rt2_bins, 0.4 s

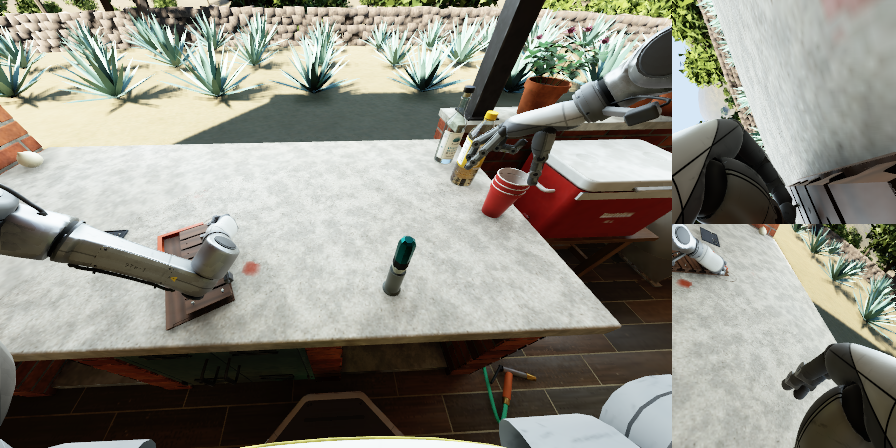R 539 -379 281, 0 0 -100, 64 77 0, 104, tips 9 -10 133, 26 112 135, 7 112 136, -11 43 71. L 615 366 36, 39 83 -39, -89 45 8, 0, tips 19 -44 122, 20 -56 123, 6 -47 77, -11 -44 68. Base. Camera 135 -4 551, 69 -3 -72, -4 -100 0

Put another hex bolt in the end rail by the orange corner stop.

0 128 128 128 128 128 128 1 128 128 128 128 128 128 128 128 128 128 128 128 128 128 128 128 128 128 255 128 130 129 128 126 129 128 127 128 128 128 128 128 128 128
